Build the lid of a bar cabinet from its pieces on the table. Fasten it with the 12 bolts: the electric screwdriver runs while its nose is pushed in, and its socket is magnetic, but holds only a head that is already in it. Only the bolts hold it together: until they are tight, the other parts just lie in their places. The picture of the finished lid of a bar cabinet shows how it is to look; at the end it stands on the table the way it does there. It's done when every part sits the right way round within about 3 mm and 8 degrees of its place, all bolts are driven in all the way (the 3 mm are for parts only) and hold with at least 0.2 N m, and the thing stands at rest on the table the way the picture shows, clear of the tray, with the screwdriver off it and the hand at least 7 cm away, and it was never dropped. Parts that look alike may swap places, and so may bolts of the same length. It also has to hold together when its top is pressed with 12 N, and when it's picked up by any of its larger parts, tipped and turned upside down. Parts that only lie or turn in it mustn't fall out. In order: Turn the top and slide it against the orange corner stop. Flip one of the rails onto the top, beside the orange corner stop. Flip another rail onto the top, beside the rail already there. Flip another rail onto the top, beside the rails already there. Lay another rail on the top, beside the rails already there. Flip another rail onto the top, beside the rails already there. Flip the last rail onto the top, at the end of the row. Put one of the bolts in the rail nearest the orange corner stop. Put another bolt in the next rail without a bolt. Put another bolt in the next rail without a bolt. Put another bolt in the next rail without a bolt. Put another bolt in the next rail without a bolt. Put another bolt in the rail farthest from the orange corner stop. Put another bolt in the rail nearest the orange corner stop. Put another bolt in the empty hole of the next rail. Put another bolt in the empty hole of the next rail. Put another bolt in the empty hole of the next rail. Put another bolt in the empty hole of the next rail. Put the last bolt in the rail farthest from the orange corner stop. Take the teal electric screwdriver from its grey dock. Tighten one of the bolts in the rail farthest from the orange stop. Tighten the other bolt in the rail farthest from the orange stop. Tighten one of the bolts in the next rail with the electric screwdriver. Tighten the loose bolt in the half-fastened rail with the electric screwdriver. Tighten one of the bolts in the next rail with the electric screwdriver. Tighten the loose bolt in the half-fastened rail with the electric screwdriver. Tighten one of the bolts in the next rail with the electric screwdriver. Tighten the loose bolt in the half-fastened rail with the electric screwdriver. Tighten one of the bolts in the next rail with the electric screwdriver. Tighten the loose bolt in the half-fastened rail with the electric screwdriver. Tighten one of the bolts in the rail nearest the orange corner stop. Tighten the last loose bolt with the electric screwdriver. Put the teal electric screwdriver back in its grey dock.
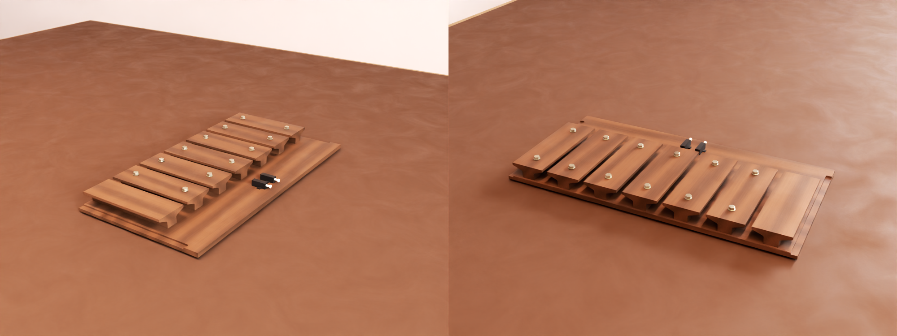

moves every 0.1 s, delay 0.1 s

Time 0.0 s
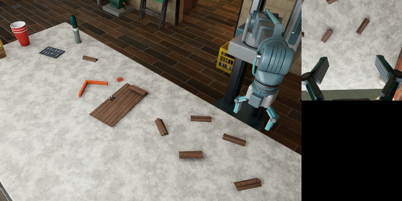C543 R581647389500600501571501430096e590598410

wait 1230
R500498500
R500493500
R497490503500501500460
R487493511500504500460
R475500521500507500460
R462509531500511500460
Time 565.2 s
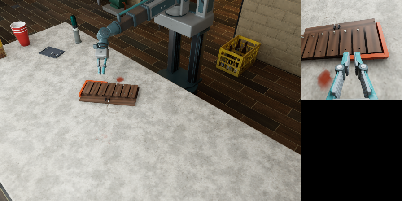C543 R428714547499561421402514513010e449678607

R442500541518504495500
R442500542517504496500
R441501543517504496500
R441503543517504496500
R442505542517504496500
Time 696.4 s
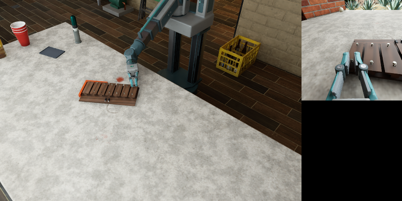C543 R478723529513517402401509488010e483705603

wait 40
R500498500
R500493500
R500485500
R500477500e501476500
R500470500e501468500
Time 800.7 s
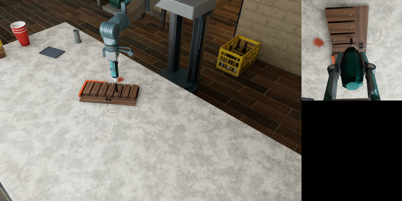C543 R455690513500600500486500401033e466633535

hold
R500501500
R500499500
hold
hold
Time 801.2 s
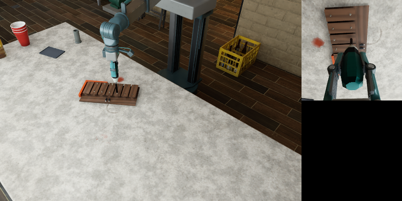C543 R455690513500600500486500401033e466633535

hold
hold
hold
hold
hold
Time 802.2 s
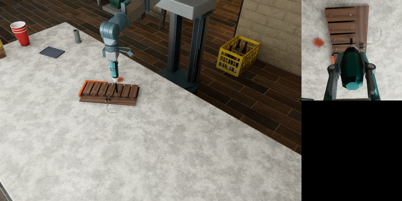C543 R455690513500600500486500401033e466633535

R500499500500500499500
hold
R499501499
hold
R500502499
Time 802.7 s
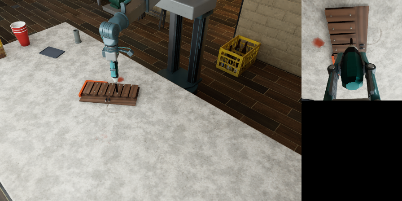C543 R455690513501600500486500401033e466634535

R500503500
R500504500
R500505500
hold
hold
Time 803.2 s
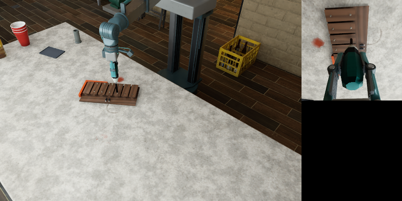C543 R455691513501600500486500401033e466634535

hold
hold
hold
hold
hold
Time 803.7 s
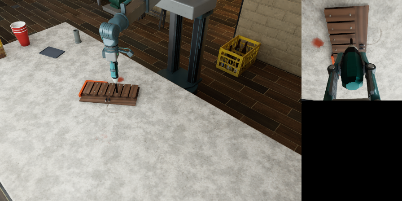C543 R455691513501600499486499401033e466634535

hold
hold
hold
hold
hold
hold
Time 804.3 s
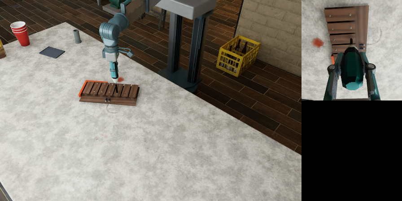C543 R455691513501600499486499401033e466634535

R500499500
R500495500
R500492500
R499490501
R499488501
R499489501
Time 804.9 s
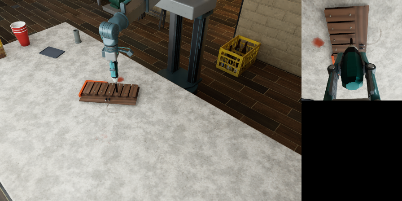C543 R455690512501600500486500401033e466633535

hold
hold
hold
hold
hold
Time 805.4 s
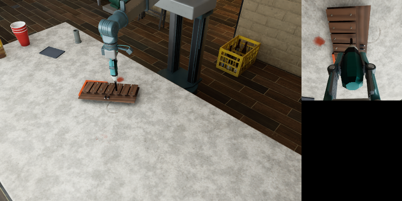C543 R454687513501600500486500401033e465631535

hold
hold
hold
hold
hold
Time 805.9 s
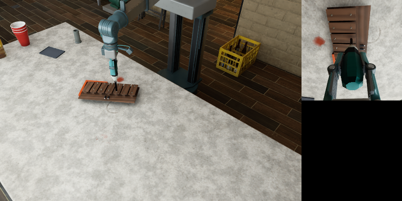C543 R454687513501600500486500401033e465631535

hold
hold
hold
hold
hold
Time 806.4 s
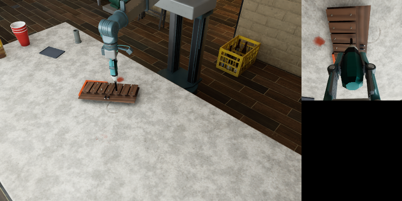C543 R454687513501600500486500401033e465631535

hold
hold
hold
hold
hold
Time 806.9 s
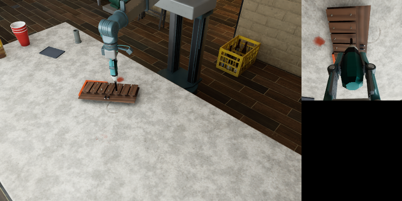C543 R454687513501600500486500401033e465631535

hold
hold
hold
hold
hold
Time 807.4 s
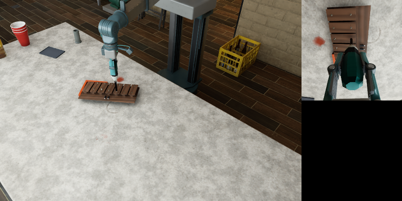C543 R454687513501600500486500401033e465631535

hold
hold
hold
hold
hold
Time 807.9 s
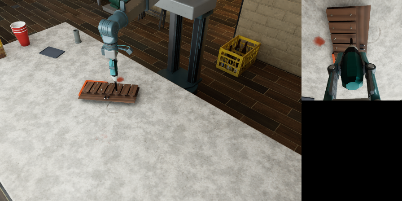C543 R454687513501600500486500401033e465631535

hold
hold
hold
hold
hold
